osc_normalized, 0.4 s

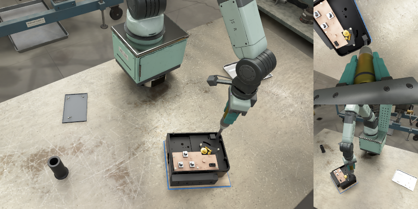R 471 -10 220, 0 4 -100, -70 71 3, 33. Camera 662 -489 829, -46 40 -80, 57 82 8

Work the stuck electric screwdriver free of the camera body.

[-0.001, -0.014, -0.021, -0.018, 0.003, 0.001, 0.50]
